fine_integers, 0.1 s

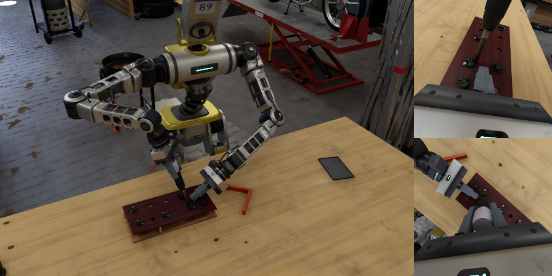R 421 -248 959, 21 31 -93, 79 -61 -2, 34. L 419 -184 818, 4 -85 -53, -100 -4 -1, 0. Base. Camera 1428 -606 1794, -76 36 -55, 42 91 0
42078,-24827,95862,-26115,-12824,-4966,3408,41934,-18426,81752,16390,-15852,9237,0,0,0,0

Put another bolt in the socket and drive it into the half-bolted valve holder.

41476,-25179,95766,-26154,-12835,-4844,0,41385,-17872,79314,16806,-16216,8681,34,19,1,-1
